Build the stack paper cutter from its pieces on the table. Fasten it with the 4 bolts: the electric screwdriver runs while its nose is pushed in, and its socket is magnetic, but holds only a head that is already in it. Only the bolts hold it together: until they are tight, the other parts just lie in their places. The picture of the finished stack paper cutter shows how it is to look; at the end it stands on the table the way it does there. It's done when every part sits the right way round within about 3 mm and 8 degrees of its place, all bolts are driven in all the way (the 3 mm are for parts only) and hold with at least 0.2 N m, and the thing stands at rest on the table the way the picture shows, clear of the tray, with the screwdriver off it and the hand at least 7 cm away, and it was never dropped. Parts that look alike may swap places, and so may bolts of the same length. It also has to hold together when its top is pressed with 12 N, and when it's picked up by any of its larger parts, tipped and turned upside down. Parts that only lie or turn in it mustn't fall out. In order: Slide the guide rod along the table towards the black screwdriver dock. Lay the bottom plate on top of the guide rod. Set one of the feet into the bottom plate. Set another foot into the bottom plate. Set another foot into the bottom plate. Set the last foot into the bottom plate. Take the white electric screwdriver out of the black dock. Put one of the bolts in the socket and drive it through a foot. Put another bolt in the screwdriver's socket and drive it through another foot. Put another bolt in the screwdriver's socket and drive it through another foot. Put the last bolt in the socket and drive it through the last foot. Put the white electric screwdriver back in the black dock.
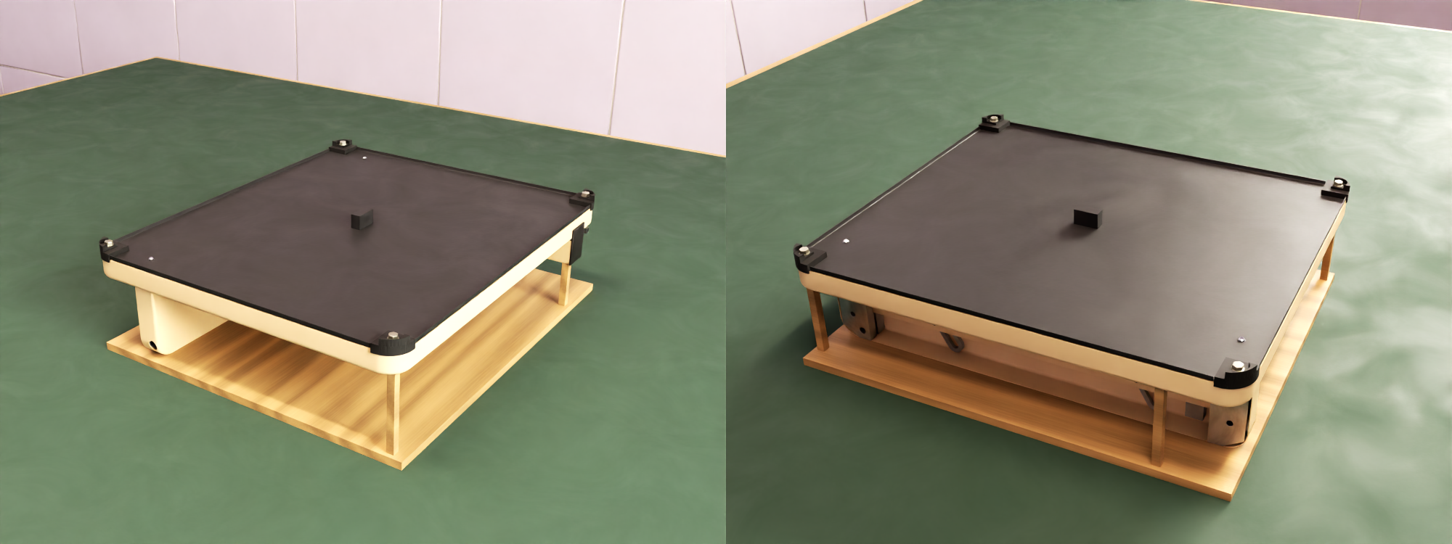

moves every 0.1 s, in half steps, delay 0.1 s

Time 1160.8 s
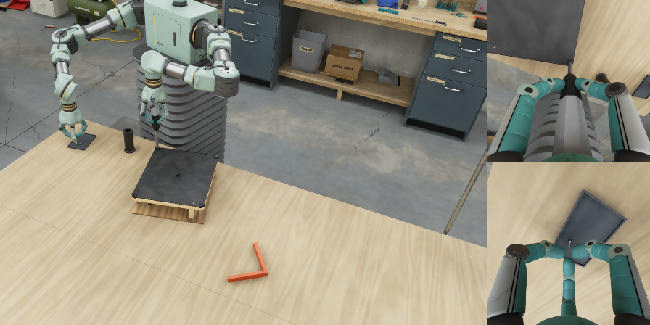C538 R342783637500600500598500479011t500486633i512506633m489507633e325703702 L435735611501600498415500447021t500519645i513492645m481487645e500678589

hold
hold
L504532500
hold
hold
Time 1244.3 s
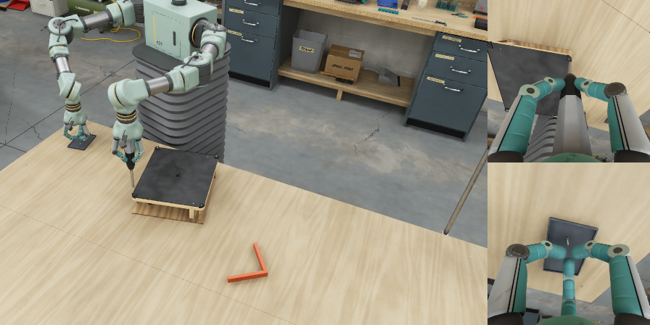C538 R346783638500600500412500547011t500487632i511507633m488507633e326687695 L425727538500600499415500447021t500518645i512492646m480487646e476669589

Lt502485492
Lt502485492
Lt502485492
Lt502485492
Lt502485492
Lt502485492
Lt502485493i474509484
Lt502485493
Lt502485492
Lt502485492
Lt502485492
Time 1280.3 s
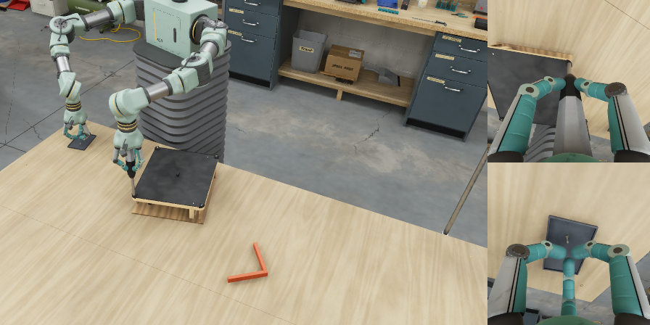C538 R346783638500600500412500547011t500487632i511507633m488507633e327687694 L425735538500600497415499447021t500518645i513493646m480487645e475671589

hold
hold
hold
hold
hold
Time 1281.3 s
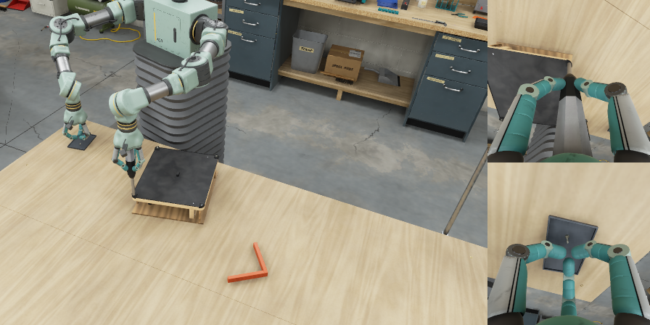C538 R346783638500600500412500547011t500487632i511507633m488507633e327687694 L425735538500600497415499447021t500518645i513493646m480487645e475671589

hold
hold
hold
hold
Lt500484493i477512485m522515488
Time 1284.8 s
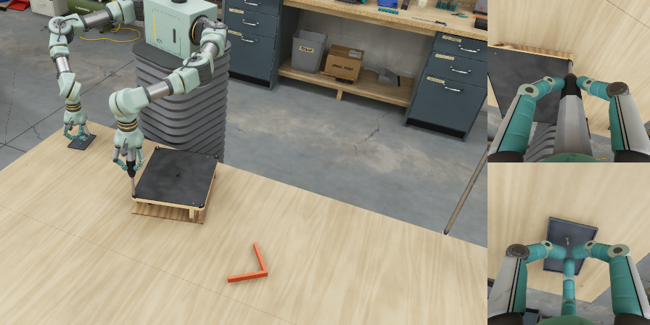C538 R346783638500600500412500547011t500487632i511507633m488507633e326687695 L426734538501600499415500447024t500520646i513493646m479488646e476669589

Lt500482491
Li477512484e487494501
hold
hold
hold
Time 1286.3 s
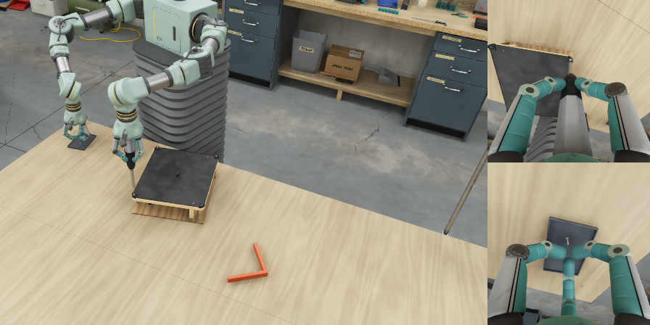C538 R346783638500600500412500547011t500487632i511507633m488507633e327686695 L426725538501600499415500448022t500519645i512493646m480488646e476662589

hold
hold
hold
Lm524514486
hold
hold
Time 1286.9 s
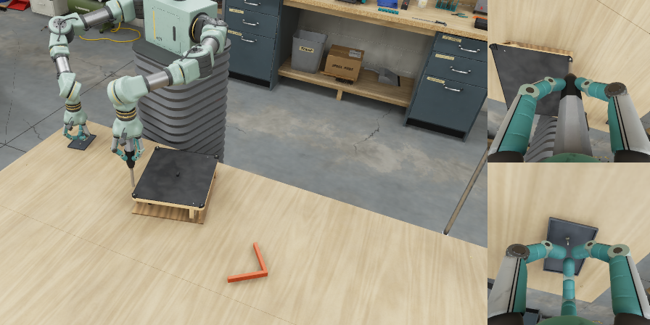C538 R346783638500600500412500547011t500487632i511507633m488507633e327686695 L425724538501600499415500448022t500519645i512493646m480488646e476662589

hold
hold
hold
Li477510484
hold
hold
hold
hold
hold
hold
hold
hold
hold
hold
hold
hold
hold
hold
Li477510485
hold
hold
hold
Lm524514485
hold
hold
Li476509485
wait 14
Lm525513485
hold
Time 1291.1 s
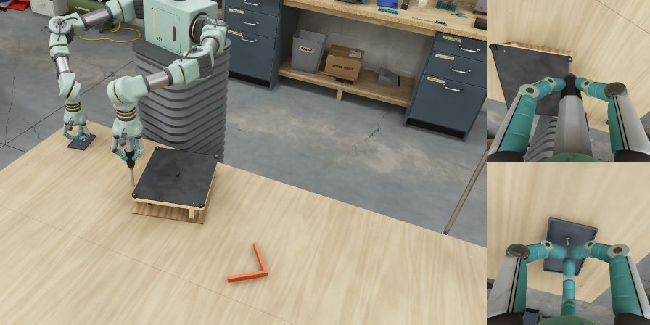C538 R346783638500600500412500547011t500487632i511507633m488507633e327686695 L425724538501600499415500448022t500519645i512493646m480488646e476662589

hold
hold
hold
hold
hold
hold
hold
Lm525514485
hold
hold
hold
hold
hold
hold
hold
hold
Li476509485
hold
hold
hold
hold
hold
hold
hold
hold
hold
hold
hold
hold
Li476508485
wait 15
Lm526513484
hold
hold
hold
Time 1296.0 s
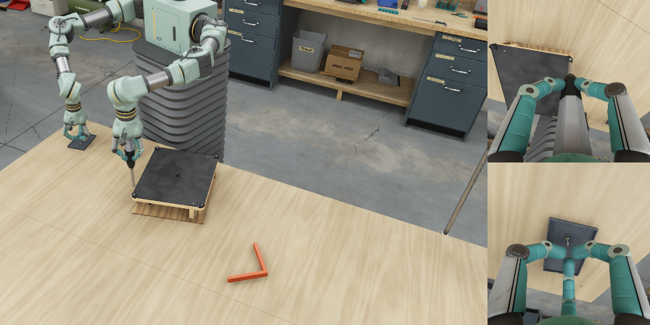C538 R346783638500600500412500547011t500487632i511507633m488507633e327686695 L425724538501600499415500448022t500518645i512492646m480487646e476662589

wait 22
Li476508486
hold
hold
Li476508485
hold
hold
hold
hold
Lm525514484
Lt501484492
Lt501484492
Lm526514484
hold
Lt501484492
Lt501484492
Lt501484492
Lt501484492
Lt501484492
Lt501484492
Lt501484492
Lt501484492
Lt501484492
Lt501484492
Lt501484492
Lt501484492
Lt501484492
Lt501484492
Lt501484492
Lt501484492
Lt501484492
Lt501484492
Lt501484492
Lt501484492
Lt501484492
Lt501484492
Lt501484492
Lt501484492
Lt501484492
Lt501484492
Lt501484492
Lt501484492
Lt501484492
Lt501484492
Lt501484492
Lt501484492
Lt501484492
Lt501484492
Lt501485492
Lt501485492
Lt501485492
Lt501484492
Lt501485492
Lt501485492
Lt501485492
Lt501485492
Lt501485492
Lt501485492
Lt501485492i475508485
Lt501485492
Lt501485492
Lt501485492
Lt501485492
Lt501485492
Lt501485492
Lt501485492
Lt501485492
Lt501485492m526514483
Lt501485492
Lt501485492
Lt501485492
Lt501485492
Lt501485492
Lt501485492
Lt501485492
Lt501485492
Lt501485493
Lt501485493
Lt501485492
Lt501485492
Lt501485492
Lt501485492
Lt501485492
Lt501485492
Lt501485492
Lt501485492
Lt501485492
Lt501485492
Lt501485492
Lt501485492
Lt501485492
Lt501485492
Lt501485492
Lt501485492
Lt501485492
Lt501485492
Lt501485492
Lt501485492
Lt501485492
Lt501485492
Lt501485492
Lt501485492
Lt501485492
Lt501485492
Lt501485492
Lt501485492
Lt501485492
Lt501485492
Lt501485492
Lt501485492
Lt501485492
Lt501485492
Lt501485492
Lt501485492
Lt501485492i475508484
Lt501485492
Lt501485492
Lt501485492
Lt501485492
Lt501485492
Lt501485492
Lt501485492
Lt501485492
Lt501485492
Lt501485492
Lt501485492
Lt501485492
Lt501485492
Lt501485492
Lt501486492
Lt501486492
Lt501486492
Lt501485493
Lt501485493
Lt501485493
Lt501485492
Lt501485492
Lt501485492
Lt501486492
Lt501486492
Lt501486493
Lt501486493
Lt501486493
Lt501485493
Lt501485493
Lt501485493
Lt501486492
Lt501486492i475509484
Lt501486492
Lt501486493
Lt501486493
Lt501486493
Lt501486493
Lt501486493
Lt501486493m527513483
Lt501486493
Lt501486493
Lt501486493
Lt501486493
Lt501486493
Lt501486493
Lt501486493
Lt501486493
Lt501486493
Lt501486493
Lt501486493
Lt501486493
Lt501486493
Lt501486493
Lt501486493
Lt501486493
Lt501486493
Lt501486493
Lt501486493
Lt501486493
Lt501486493
Lt501486493
R502506504500498500500 Lt501486493
R502516504500494500500 Lt501486493
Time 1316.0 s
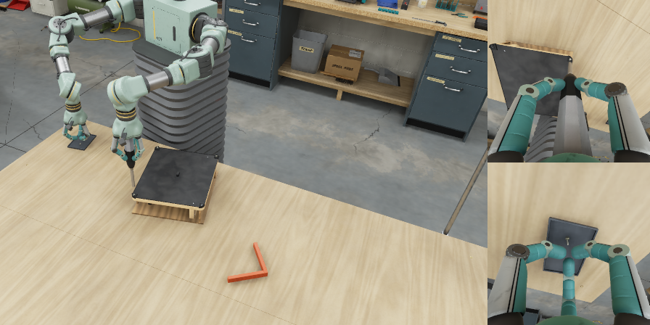C538 R346783638500600500412500547011t500487632i511507633m488507633e327686694 L425724538501600499415500448022t500518645i512492646m480487646e476662589

R503526503 Lt501486493
R503530503499492498500 Lt501486493
R503528501 Lt501486493
R501524502 Lt501486493
Lt501486493
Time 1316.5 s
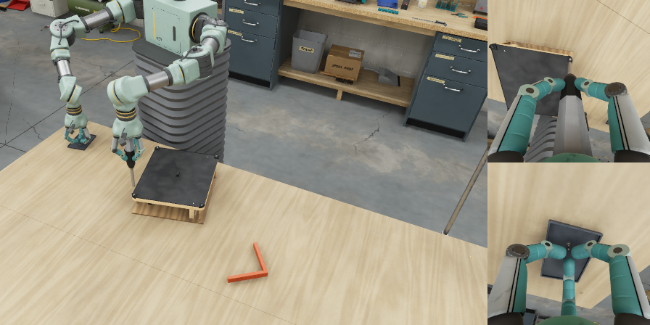C538 R347788638500600500410500543011t500487632i511507633m488507633e328690694 L425724538501600499415500448022t500518645i512492646m480487646e476662589

R499506503 Lt501486493
Lt501486493m526514483
Rt500503500i497498500m503498500 Lt501486493
Rt500505500i496497500m505497500 Lt501486493
Rt500505500i496497500 Lt501486493
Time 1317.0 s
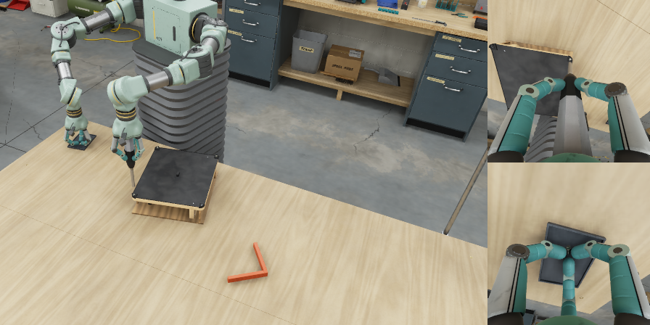C538 R347790638500600500410500543008t500488632i510506633m489506633e329691694 L425724538501600499415500448022t500519645i512492646m480487646e476662589

Rt500505500i495497499m505497499 Lt501486493
Rt500505500i495498499m505497499 Lt501486493
R502488504t500502499i497499498m503498498 Lt501486493
R502478504t500503497i495497496m505497496 Lt501486493
R500460504m505497495 Lt501486493
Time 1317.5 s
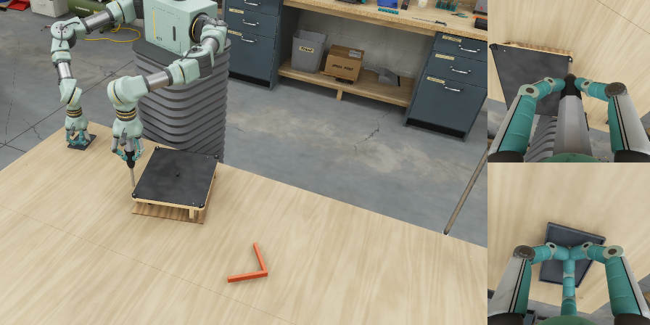C538 R347789638500600500410500543000t500493634i507504634m493504634e328690694 L426724538501600499415500448022t500519645i512492646m480487646e476662589

R499442503t500505497i494496496m507496496 Lt501486493
R499438503 Lt501486493
R500446504 Lt501486493
R500464504 Lt501486493
Lt501486493
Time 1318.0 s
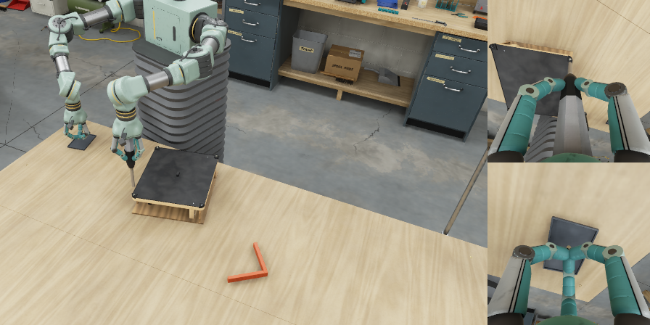C538 R347780638500600500410500543000t500493633i507504634m494504634e326684695 L425724538501600499415500448022t500519645i512492646m480487646e476662589

Lt501486493
R501494502 Lt501486494
Lt501486494
Lt501486493
Lt501486493
Lt501486493
Lt501486493
Lt501486493
R500498504 Lt501486493
Lt501486493
Lt501486493
Lt501486493
Lt501486493
Lt501486493
Lt501486493
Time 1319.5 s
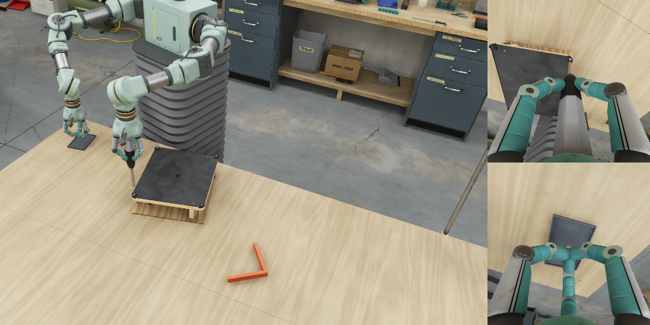C538 R346779638500600500410500543000t500493633i507504634m494504634e326683695 L425724538501600499415500448022t500518646i512492646m480487646e476662589

Lt501486493
Lt501486493
Ri494496495 Lt501486493
Lt501486493
Lt501486493
Lt501486493
Lt501486493
Lt501486493
Lt501486493
Lt501486493
Lt501486493
Lt501486493
Lt501486493
Lt501486493
Lt501486493
Lt501486493
Lt501486493
Lt501486493
Lt501486493
Lt501486493m527513483
Lt501486493
Lt501486493
Lt501486493
Lt501486493
Lt501486493
Lt501486493
Lt501486493
Lt501486493
Lt501486493
Lt501486493
Lt501486493
Lt501486493
Lt501486493i474509484
Lt501486493
Lt501486493m526514483
Lt501486493
Lt501486493
Lt501486493
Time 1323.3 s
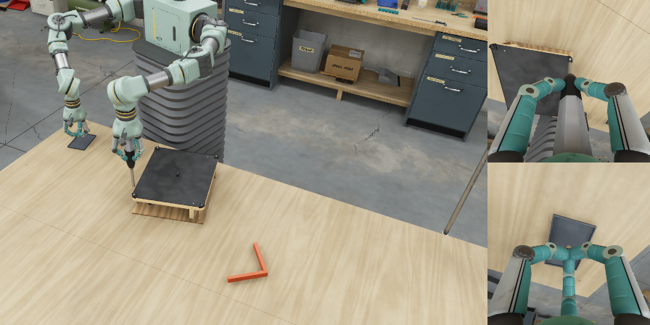C538 R346779638500600500410500543000t500493633i507504634m494504634e326683695 L425724538501600499415500448022t500518646i512492646m480487646e476662589

Lt501486493
R503492503497498499500 L501492511502502504500t501486493
R509482500494494496500 L499486522505504506500t501486493
R514474498488486488500 L497484541511506515500t501486493
R520468495482478480500 L493484561518510525500t501486493
R528468494475470474500 L490494584522514534500t501486493
R538472491468464469500 L488502603526518541500t501486493
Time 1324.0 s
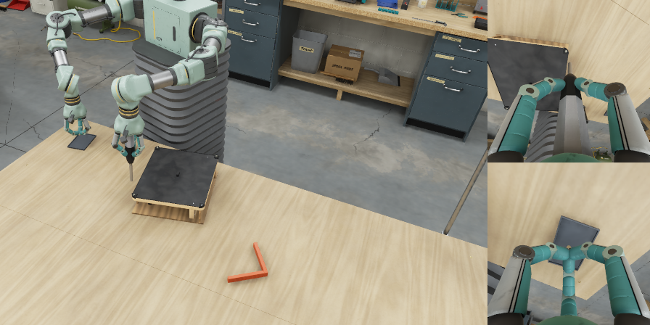C538 R349775637509599493407511534000t500493633i507504634m494504634e323682699 L424723545491599506413495451022t500518646i512492646m480487646e484662588

R548474489461460467500 L486510612528520547500t501486493
R552478489458460466500 L486516617529522548500t501486493
R555478486455460470500 L484524618530522550500t501486493
R556480483453460471500 L484530618528520551500t501486493
R558480482450462472500 L484536618527520554500t501486493
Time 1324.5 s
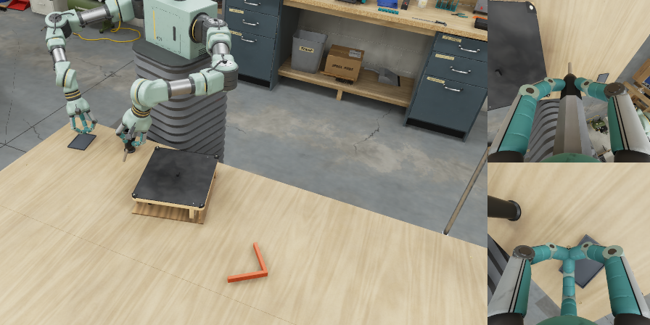C538 R360771633533591474406535503000t500493633i507504634m494504634e319689710 L420727567464589526411476461022t500518646i512492646m480487646e502673589

R559482484448462473500 L485538615525518554500t501486493
R560482486446464474500i494495495 L487538616525518554500t501486493
R560484488444466475500 L488540613523516555500t501486493
R555484486446470479500 L484540609522514554500t501486493
R549488486450474481500 L479540598519512551500t501486493
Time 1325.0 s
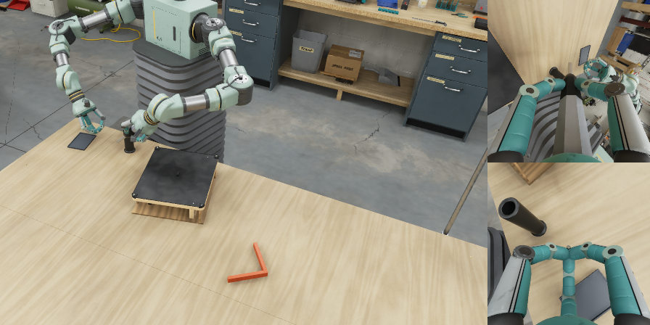C538 R372768629555571457417545468000t500493633i507504634m494504634e319702719 L417735588440567544420451465022t500518646i512492646m480487646e515688594

R540488486456480485500 L474534582516508539500t501486493
R531490490466486489500 L471528562511506528500t501486493
R522490494477492493500 L477518541t501486493i475509484
L485510525t501486493
R507494501493498499500i494496495 L493502514t501486493
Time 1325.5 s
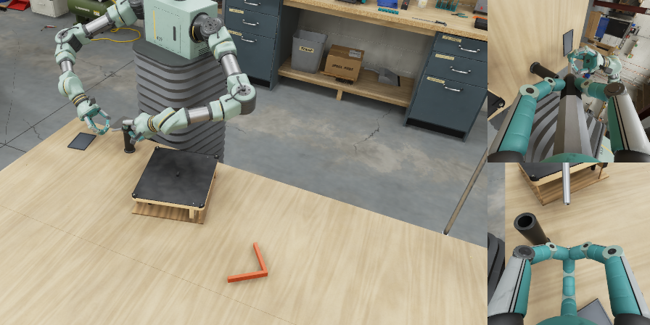C538 R378766627564557449424542451000t500493633i507504634m494504634e322711722 L412740600431552551428440465022t500518645i512492646m480487646e516697597

Lt501486493
R502496504497500499500 Lt502486493
Lt502486493
Lt502486493
Lt502486493
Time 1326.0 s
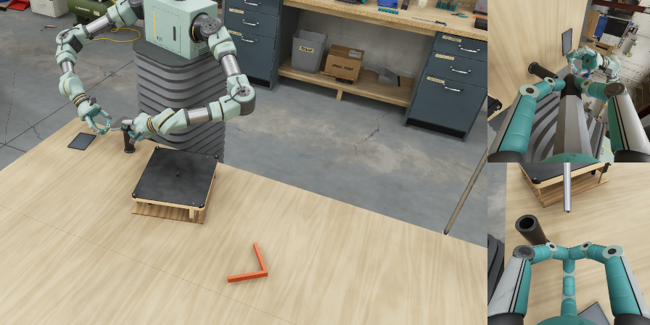C538 R378766627565556448424542450000t500493633i507504634m494504634e322712723 L411740600431551551429440465022t500518645i512492646m480487646e516697597

Lt502486493
R501498502 Lt502486493
Lt502486493
Lt502486493
Lt502486493
Lt502486493
Lt502486493
Lt502486493
Rt500504497 Lt502486493
Lt502486493
Lt502486493
Rm506497495 Lt502486493
Lt502486493
Lt502486493m526514484
Lt502486493
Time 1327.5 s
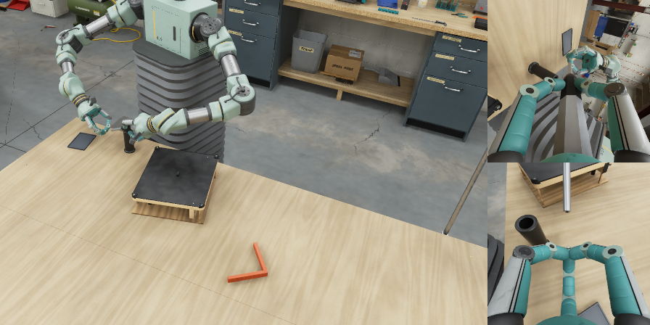C538 R378766627565556448424542450000t500493633i507504633m494504634e322712723 L411740600431551551429440465022t500518645i512492646m480487646e516697597

Lt502486493
Lt502486493
Lt502486493
Lt502486493
Lt502486493
Lt502486493
Lt502486493
Lt502486493
Lt502486493
Lt502486493
Lt502486493
Lt502486493
Lt502486493
Lt502486493
Lt502486493
Lt502486493
Lt502486493
Lt502486493
Lt502486493
Lt502486493
Lt502486493
Lt502486493
Lt502486493
Lt502486493
Lt502486493
Lt502486493
Lt502486493
Lt502486493
Lt502486493
Lt502486493
Lt502486493
Lt502486493
Lt502486493
Lt502486493
Lt502486493
Lt502486493
Lt502486493
Lt502486493
Lt502486493
Lt502486493
Lt502486493
Lt502486493
Lt502486493
Lt502486493
Lt502486493
Lt502486493
Lt502486493
Lt502486493
Lt502486493
Lt502486493
Lt502486493i475508484
Lt502486493
Lt502486493
Lt502486493
Lt502486493
Lt502486493
Lt502486493
Lt502486493
Lt502486493
Lt502486493
Lt502486492
Lt502486492
Lt502486493
Lt502486493
Lt502486493
Lt502486493
Lt502486493
Lt502486493
Lt502486493
Lt502486493
Lt502486493
Lt502486493
Lt502486493
Lt502486493
Lt502486493
Lt502486493
Lt502486493
Lt502486493
Lt502486493
Ri493496495 Lt502486493m525514484
Lt502486493
Lt502486493
Lt502486493i475509484
Lt502486493
Lt502486493
Lt502486493
Lt502486493
Lt502486493
Lt502486493
Lt502486493
Lt502486493
Lt502486493
Lt502486493
Lt502486493
Lt502486493
Lt502486493
Lt502486493
Lt502486493
Lt502486493
Lt502486493
Lt502486493
Lt502486493
Lt502486493
Lt502486493
Lt502486494
Lt502486494
Lt502486493
Lt502486493
Lt502486493m526514484
Lt502486493
Lt502486493
Lt502486493
Lt502486493
Lt502486493
Lt502486493
Lt502486493
Lt502486493
Lt502486493
Lt502486493
Lt502486493
Lt502486493
Lt502486493
Lt502486493
Lt502486493
Lt502486493
Lt502486493
Lt502486493
Lt502486493
Lt502486493
Lt502486493
Lt502486493
Lt502486493
Lt502486493
Lt502486493
Lt502486493
Lt502486493
Lt502486493
Lt502486493
Lt502486493
Lt502486493
Lt502486493
Lt502486493
Lt502486493
Lt502486493
Lt502486493
Lt502486493
Lt502486493
Lt502486493
Lt502486493
Lt502486493
Lt502486493i475508484
Lt502486493
Lt502486493
Lt502486493
Lt502486493
Lt502486493
Lt502486493
Lt502486493
Lt502486493
Lt502486493
Lt502486493
Lt502486493
Lt502486493
Lt502486493
Lt502486493
Lt502486493
Lt502486493
Lt502486493
Lt502486493
Lt502486493
Lt502486493
Lt502486493
Lt502486493
Lt502486493
Lt502486493
Lt502486493
Lt502486493
Lt502486493
Lt502486493
Lt502486493
Lt502486493
Lt502486493
Lt502486493m525514484
Lt502486493
Lt502486493i475509484
Lt502486493
Lt502486493
Lt502486493
Lt502486493
R501496502501500502500 Lt502486493
R506494499504500505500 Lt502486493
R511490495507500510500 Lt502486493
R518484492511500515500 Lt502486493
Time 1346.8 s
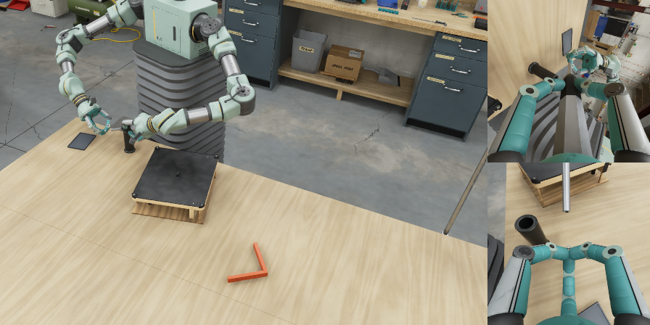C538 R378765626564557449424541450000t500493633i507504633m494504634e322710721 L411740600431551551429440465022t500518645i512492646m480487646e516697597

R522480490515500517500i493496494 Lt502486493
R525478486516500521500 Lt502486493
R526478486519500522500 Lt502486493
R526478486519500522500t500504498 Lt502486493
R525478488519500522500 Lt502486493
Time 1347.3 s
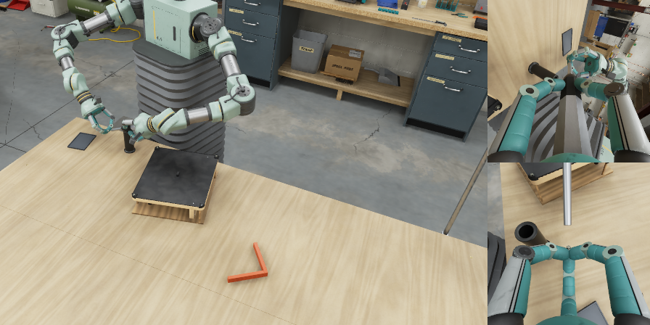C538 R382763624557569455419537454000t500493633i507504633m494504634e322700711 L411740600431551551429440465022t500518645i512492646m480487646e516697597

R522480490516500519500 Lt502486493
R520482491512500516500 Lt502486493
R513486494508500512500e511466462 Lt502486493
R506488499 Lt502486493
Lt502486493
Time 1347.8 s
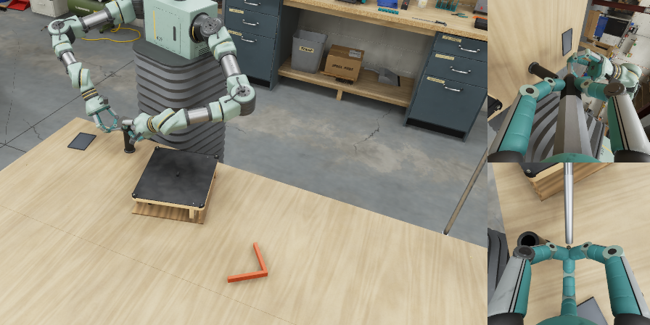C538 R386760622549578461415531457000t500493633i507504633m494504634e323691702 L412740600431551551429440465022t500518645i512492646m480487646e516697597

R500496504501500502500 Lt502486493
Lt502486493
Lt502486493
R501496502 Lt502486493
Lt502486492
Lt502486492
Lt502486493
Lt502486493
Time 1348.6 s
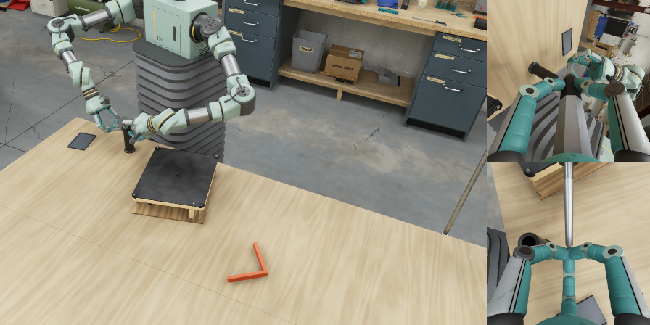C538 R386760622548579462415531457000t500493633i507504633m494504634e323690702 L412740600431551551429440465022t500518645i512492646m480487646e516697597

Lt502486493
Lt502486493
Lt502486493
Lt502486493
Lt502486493
Lt502486493
Lt502486493
Lt502486493
R501496502500502500500 Lt502486493
R502496499 Lt502486493
Lt502486493
R504496500 Lt502486493
Lt502486493
R503496501 Lt502486493
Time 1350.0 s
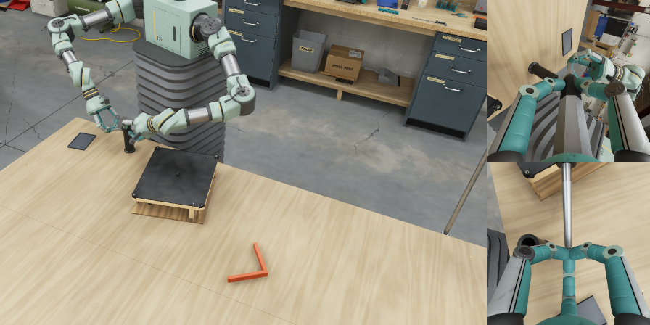C538 R386760621547579462415531458000t500493633i507504633m494504634e324690701 L412740600431551551429439465022t500518645i512492646m480487646e516697597

Lt502486493
Lt502486493
R501496502 Lt502486493
R503496501501500502500 Lt502486493
R503496501504500505500 Lt502486493
R503496501510500513500 Lt502486493
R502494499516500521500 Lt502486493
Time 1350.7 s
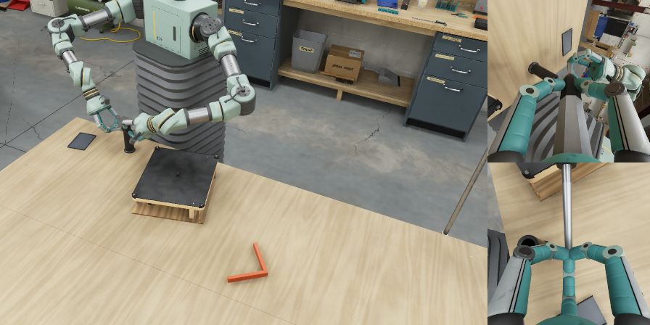C538 R387760621546580463414530458000t500493633i507504633m494504634e324689700 L412740600431551551429439465022t500518645i512492646m480487646e517697597

R500492500519500527500 Lt502486493
R500492500519500527500 Lt502487493i476509485
Lt502487493i476508485
R501496502509500511500 Lt502486493
Lt502486494
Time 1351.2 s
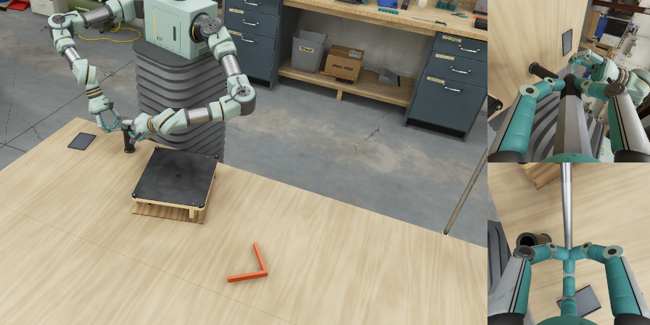C538 R386759620534589472411522461000t500493633i507504633m494504634e328682692 L412740600431551551429439465022t500518645i512492646m480487646e517697597

Lt502486493
R502496504500500500500 Lt502486493
Rt500503498 Lt502486493
Lt502486493
Lt502486493
Lt502486493i475509485
Lt502486493m525513485
Lt502486493
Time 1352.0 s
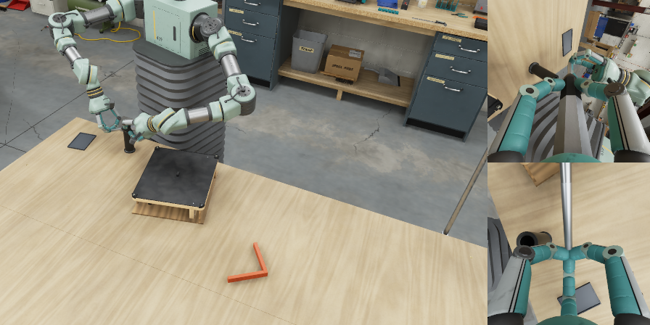C538 R386759621533590473410522462000t500493633i507504633m494504634e329681691 L412740600431552551429439465022t500518645i512492646m480487646e517697597

Lt502486493
R497498503 Lt502486493
R494502507 Lt502486493
R489504509i494496495m505497496 Lt502486493
R488508512t500502499i495496496m504497497 Lt502486493
R487508515i495497496 Lt502486493i475509484
Lt502486493
